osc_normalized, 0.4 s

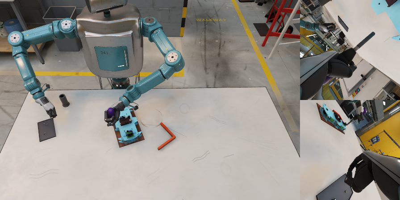R 468 -359 81, 28 -4 -96, 63 76 15, 0, tips 18 41 106, 20 53 107, 7 45 63. L 618 26 205, 98 -10 -16, 13 98 15, 0, tips 36 -65 102, 19 -35 71, 5 -34 70. Base. Camera 1229 234 1148, -64 0 -77, 1 100 -1

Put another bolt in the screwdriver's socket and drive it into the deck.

[-0.023, 0.229, 0.220, -0.049, -0.238, 0.198, 1.00, 0.000, 0.000, 0.000, 0.000, 0.000, 0.000, 0.000, 0.000, 0.000, -0.314, -0.362, 0.216, 0.001, -0.002, -0.317, 1.00, 0.000, 0.000, 0.000, 0.000, 0.000, 0.000, 0.000, 0.000, 0.000, 0.000, 0.000, 0.000]
